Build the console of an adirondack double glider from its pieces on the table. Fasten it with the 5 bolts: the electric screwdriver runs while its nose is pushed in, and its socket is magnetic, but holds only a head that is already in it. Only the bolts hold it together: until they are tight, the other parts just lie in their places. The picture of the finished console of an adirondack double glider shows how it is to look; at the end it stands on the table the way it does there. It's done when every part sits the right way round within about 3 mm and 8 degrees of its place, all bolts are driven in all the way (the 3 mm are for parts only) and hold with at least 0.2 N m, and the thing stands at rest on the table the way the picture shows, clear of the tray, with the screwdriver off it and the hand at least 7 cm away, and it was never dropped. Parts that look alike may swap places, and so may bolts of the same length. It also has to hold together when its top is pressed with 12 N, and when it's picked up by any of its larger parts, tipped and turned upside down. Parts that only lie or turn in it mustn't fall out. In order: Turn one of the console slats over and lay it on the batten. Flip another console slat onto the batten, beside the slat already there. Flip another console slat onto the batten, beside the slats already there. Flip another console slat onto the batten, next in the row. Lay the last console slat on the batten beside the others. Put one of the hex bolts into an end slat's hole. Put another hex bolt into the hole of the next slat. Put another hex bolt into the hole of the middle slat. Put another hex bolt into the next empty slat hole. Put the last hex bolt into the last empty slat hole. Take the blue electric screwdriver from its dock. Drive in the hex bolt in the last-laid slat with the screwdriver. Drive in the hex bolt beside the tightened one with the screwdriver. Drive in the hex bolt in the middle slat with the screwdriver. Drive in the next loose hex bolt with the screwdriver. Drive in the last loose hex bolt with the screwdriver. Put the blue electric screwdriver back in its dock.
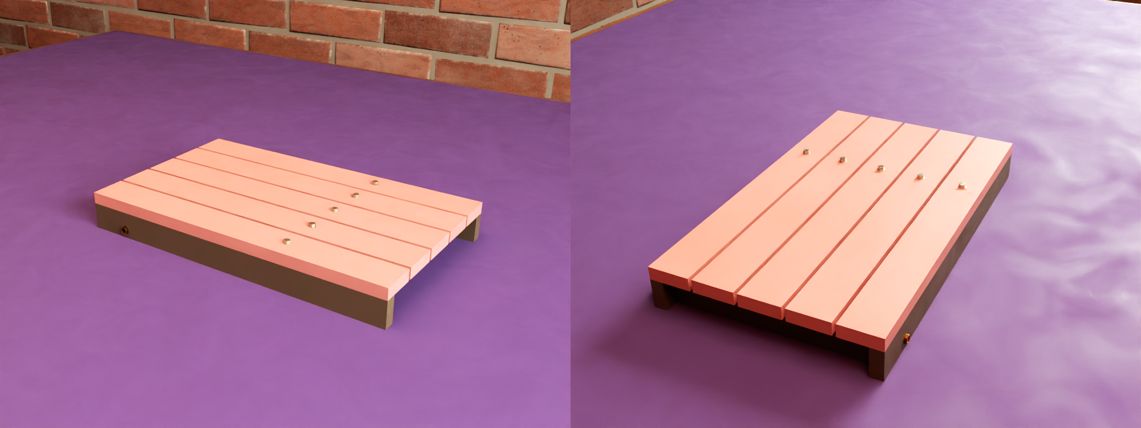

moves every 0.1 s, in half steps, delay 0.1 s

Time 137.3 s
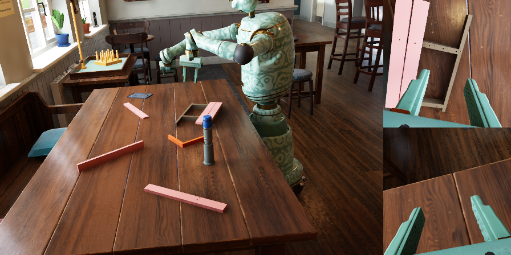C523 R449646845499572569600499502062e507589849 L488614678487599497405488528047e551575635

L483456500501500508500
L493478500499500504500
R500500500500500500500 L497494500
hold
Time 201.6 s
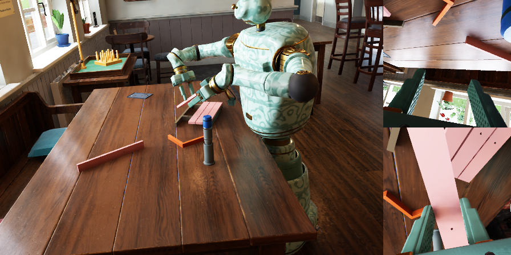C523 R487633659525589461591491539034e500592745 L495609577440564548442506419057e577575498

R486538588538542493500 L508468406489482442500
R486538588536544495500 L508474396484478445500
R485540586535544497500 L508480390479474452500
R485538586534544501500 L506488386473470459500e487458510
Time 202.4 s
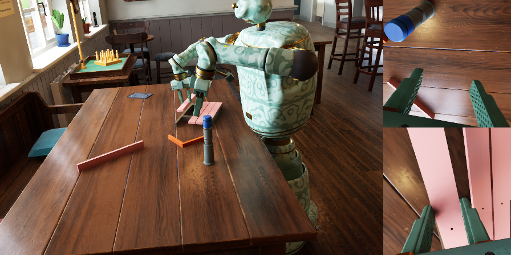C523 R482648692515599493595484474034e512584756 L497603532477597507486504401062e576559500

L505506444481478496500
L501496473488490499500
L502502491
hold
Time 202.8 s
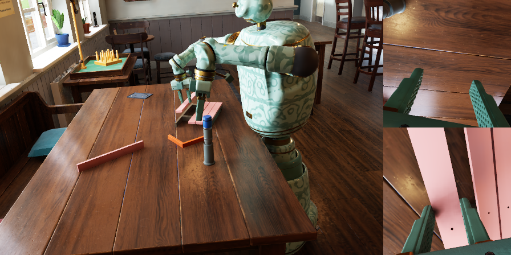C523 R482649694514599495595485471034e512584756 L498604523481598493498493400062e576557501

hold
hold
hold
hold
hold
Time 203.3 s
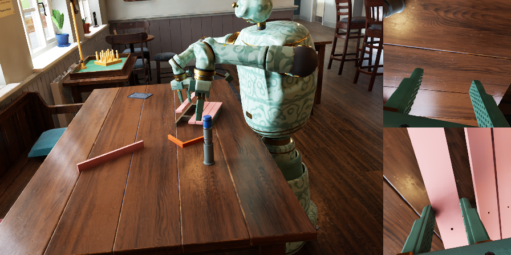C523 R482649694514599495595485471034e513584756 L497604522481598493498493400062e575557501

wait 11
R506504492
R514512481
R525520471
R528524466500500503500
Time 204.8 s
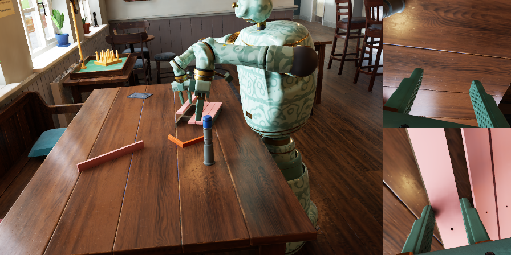C523 R483651691514599495595485471034e512585755 L497604522481598493498493400062e575557501

R526526469
R518524476
R511522486
R504518495
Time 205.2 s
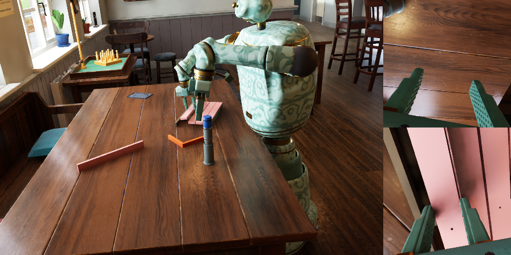C523 R488656685513599495595486471034e509589753 L497604522481598493498493400062e575557501

R502512501
R502506501
hold
hold
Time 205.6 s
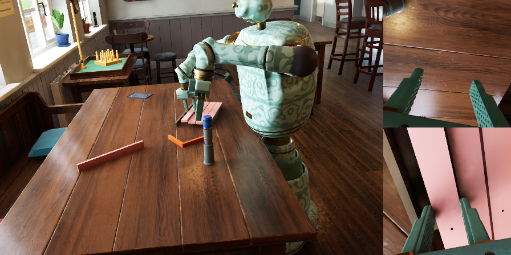C523 R488659685513599495595486471034e509591752 L497604522481598493498493400062e575557501

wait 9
R502502501500498500500
R502504501
R500504500
R500502500
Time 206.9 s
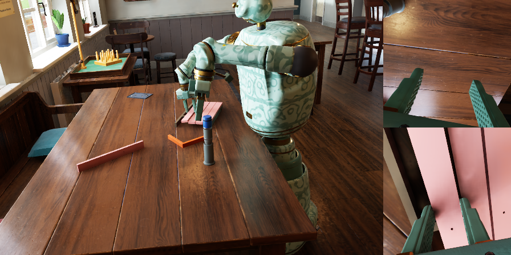C523 R488660685513599495595486472034e509591752 L497604522481598493498493400062e575557501

R500502500
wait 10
R502500501
hold
hold
hold
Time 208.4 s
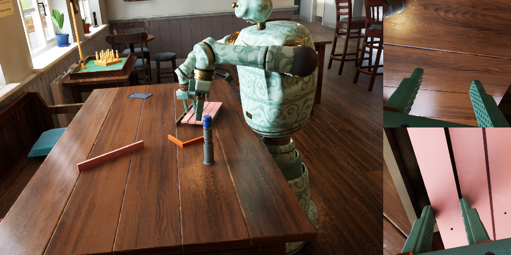C523 R488660685513599495595486472034e509591752 L497604522481598493498493400062e575557501

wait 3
R503502500
hold
R500498500
R500498500500500500500
hold
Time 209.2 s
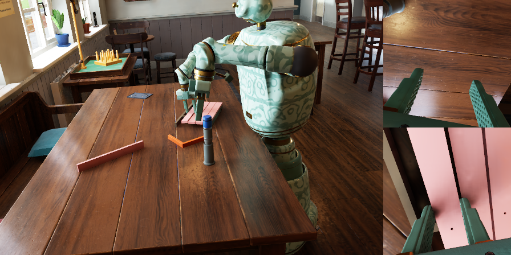C523 R488660685513599495595486472034e509591752 L497604522481598493498493400062e575557501

hold
hold
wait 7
R500500500500500500514
R500500500500500500503
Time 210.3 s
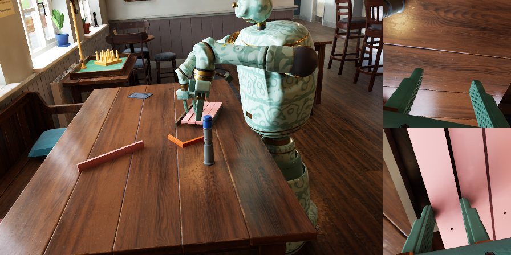C523 R488660685513599495595486472034e509591752 L497604522481598493498493400062e575557501

R502500501500500500511
hold
hold
R500498500
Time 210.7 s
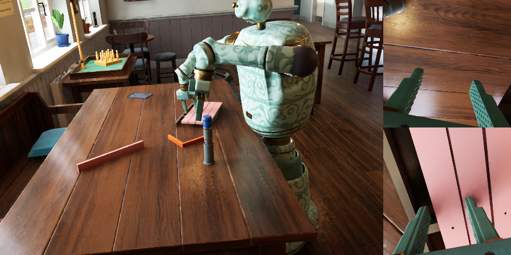C523 R488660685513599495595486472047e509591752 L497604522481598493498493400062e575557501

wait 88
R500486500
R500466500
R494456518502508501500
R485458546503520500503
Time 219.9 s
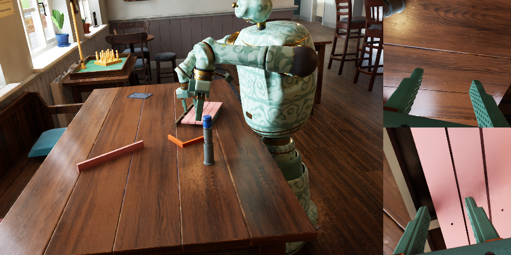C523 R488657685513599495595486472047e509590753 L497604522481598493498493400062e575557501

R476470575504530501500
R471486591506536502496
R469494597506540502500
R469494597506542502500
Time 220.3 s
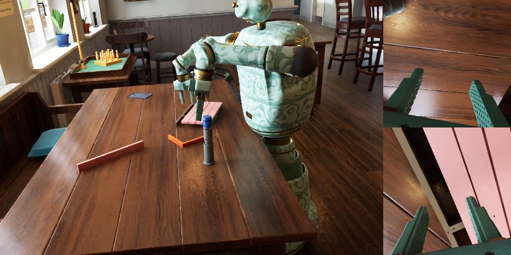C523 R483651699511599496588488453050e517581759 L497604523481598493498493400062e575557501

R469494597506542502500
R470496600506540502500
R468496599505540504500
R469494597505540504500
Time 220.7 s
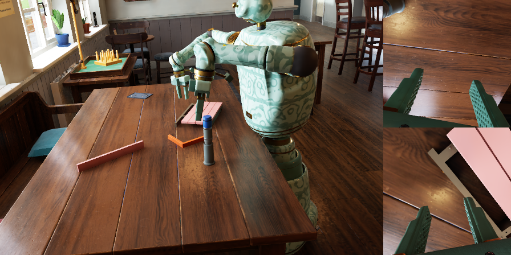C523 R477650719509600497570492429045e526572763 L497604522481598493498493400062e575557501

R469494597505540504503
R469494597505542504500
R468494599505542504494
R468494599505540504500
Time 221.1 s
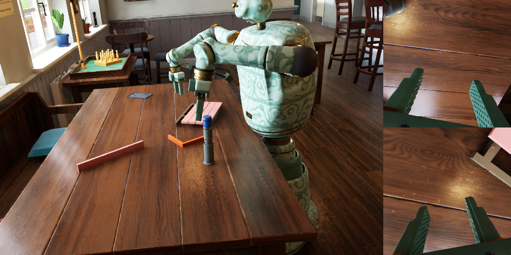C523 R470649740506600497546495411048e530568764 L497604522481598493498493400062e575557501

R468494599505540504500
R469494597505540504500
R468494596505540504500
R466494595504540505500
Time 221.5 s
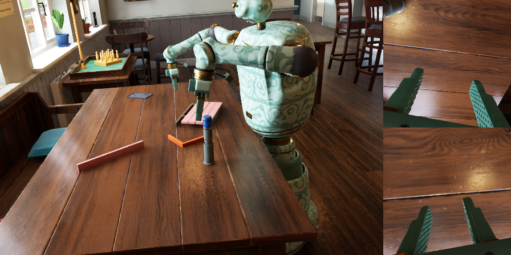C523 R463648761503600499517498402042e530568764 L497604522481598493498493400062e575557501

R472494579502534504500
R480496560503526502500
R488498536503516502500
hold
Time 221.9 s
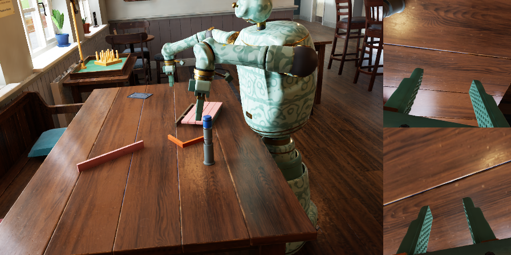C523 R457647779501600500491500400042e525573763 L497604523481598493498493400062e575557501

hold
hold
hold
hold
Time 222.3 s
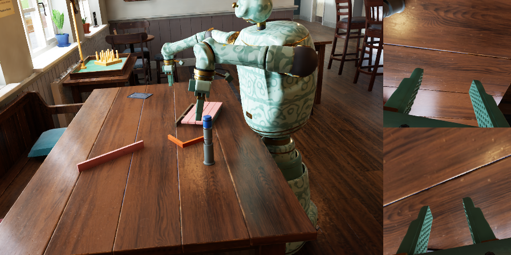C523 R457647779500600500490500401042e525573763 L497604522481598493498493400062e575557501

B501502504
B504508516
B507516532
B511524547
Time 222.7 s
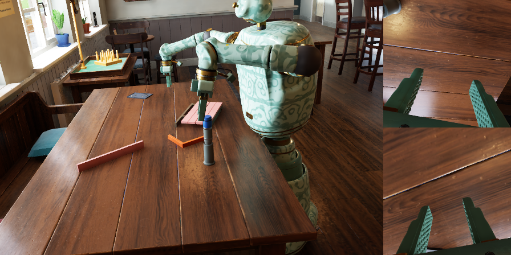C523 R452647773500600500493500400042e522573760 L501604518481598492501492400062e578556499

B513530559
B515534567
B515535570
B515534568
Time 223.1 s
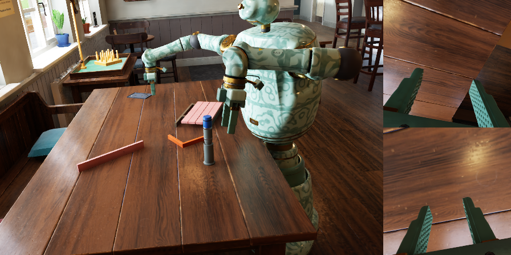C523 R430647732500600500511500401042e503573734 L523604489483598489519493402062e600557485

B513532562
B511526551
B508518536
B505509519
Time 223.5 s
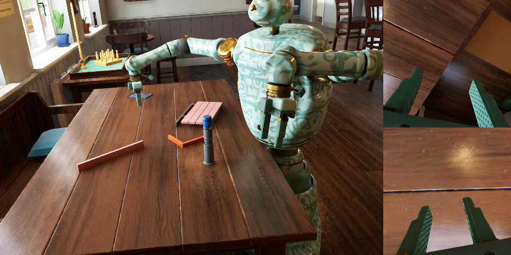C523 R417646690500600501527501404042e487573702 L549604465484598487535493407062e627557475

B504505510
B507506515
B511510528
B516515541
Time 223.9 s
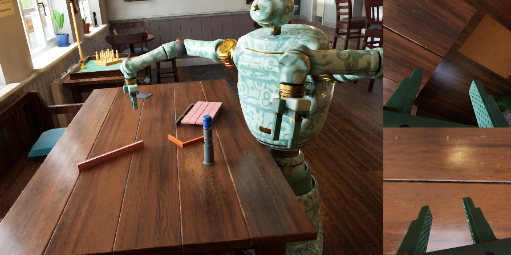C523 R413647678500600500532500405042e483573692 L556603461485598485540492408062e634557473

B521520552
B524523559
B525524562
B525524563
